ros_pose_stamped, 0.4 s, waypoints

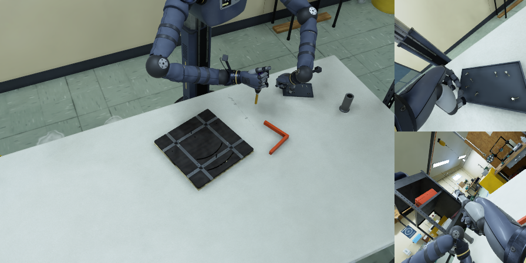R 474 -70 267, 27 96 13, 94 -29 18, 0, tips 65 95 80, 22 33 64, 5 30 59, -11 26 53, -28 40 72. L 445 109 11, 0 0 -100, 98 -21 0, 0, tips 17 -36 107, 18 -58 108, 6 -44 74, -10 -40 66, -21 -39 59. Base. Camera 1246 -1119 1369, -49 41 -77, 64 77 0
right_pose: {position: {x: 0.4744, y: -0.0702, z: 0.2671}, orientation: {x: -0.488, y: -0.447, z: -0.637, w: 0.396}}
right_gripper: {position: 0.0000}
right_thumb: {thumb_x: 0.0654, thumb_y: 0.0953, thumb_z: 0.0801}
right_index: {index_x: 0.0215, index_y: 0.0334, index_z: 0.0644}
right_middle: {middle_x: 0.0054, middle_y: 0.0301, middle_z: 0.0588}
right_ring: {ring_x: -0.0115, ring_y: 0.0264, ring_z: 0.0534}
right_little: {little_x: -0.0276, little_y: 0.0400, little_z: 0.0716}
left_pose: {position: {x: 0.4454, y: 0.1092, z: 0.0112}, orientation: {x: 0.779, y: 0.627, z: 0.001, w: 0.000}}
left_gripper: {position: 0.0002}
left_thumb: {thumb_x: 0.0173, thumb_y: -0.0358, thumb_z: 0.1067}
left_index: {index_x: 0.0183, index_y: -0.0582, index_z: 0.1080}
left_middle: {middle_x: 0.0063, middle_y: -0.0438, middle_z: 0.0744}
left_ring: {ring_x: -0.0095, ring_y: -0.0405, ring_z: 0.0663}
left_little: {little_x: -0.0214, little_y: -0.0391, little_z: 0.0594}
base: {forward: 0.0000, left: 0.0000, turn_left: 0.000}

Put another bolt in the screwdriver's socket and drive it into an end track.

right_pose: {position: {x: 0.4742, y: -0.0700, z: 0.2675}, orientation: {x: -0.489, y: -0.448, z: -0.636, w: 0.395}}
right_thumb: {thumb_x: 0.0640, thumb_y: 0.0960, thumb_z: 0.0801}
right_index: {index_x: 0.0215, index_y: 0.0339, index_z: 0.0625}
right_middle: {middle_x: 0.0053, middle_y: 0.0324, middle_z: 0.0586}
right_ring: {ring_x: -0.0109, ring_y: 0.0278, ring_z: 0.0513}
right_little: {little_x: -0.0277, little_y: 0.0399, little_z: 0.0687}
left_pose: {position: {x: 0.4467, y: 0.1258, z: 0.0044}, orientation: {x: 0.779, y: 0.627, z: 0.002, w: 0.000}}
left_gripper: {position: 0.0006}
left_thumb: {thumb_x: 0.0172, thumb_y: -0.0359, thumb_z: 0.1068}
left_index: {index_x: 0.0182, index_y: -0.0587, index_z: 0.1079}
left_middle: {middle_x: 0.0062, middle_y: -0.0441, middle_z: 0.0741}
left_ring: {ring_x: -0.0095, ring_y: -0.0405, ring_z: 0.0665}
left_little: {little_x: -0.0213, little_y: -0.0390, little_z: 0.0588}
